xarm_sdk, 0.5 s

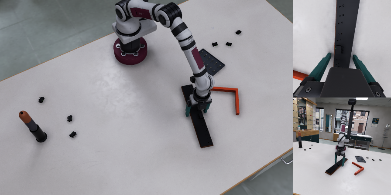R 464 81 13, 0 0 -100, -31 -95 0, 72. Camera 888 -409 1184, -44 25 -86, 50 86 -1
arm.set_servo_cartesian([464.0, 81.4, 13.2, -179.8, 0.2, -18.3])
arm.set_gripper_position(765)

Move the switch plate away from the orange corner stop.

arm.set_servo_cartesian([464.0, 81.1, 13.1, -179.8, 0.1, -18.3])
arm.set_gripper_position(659)
